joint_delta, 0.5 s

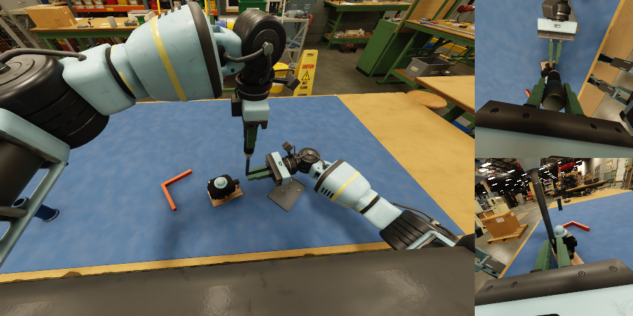R joints 58 34 -48 82 -49 66 -91, 478 -73 886, -14 98 -12, 99 14 0, 12. L joints 122 2 -84 79 -83 97 -11, 474 -59 1065, 0 0 -100, -100 0 0, 35. Torso joints 439. Base. Head -4 50. Camera 173 -6 1346, 64 -5 -77, -7 -100 0

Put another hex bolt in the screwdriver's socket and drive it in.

R582449462421478589506488 L498620496624511497504465 T499 B500500500
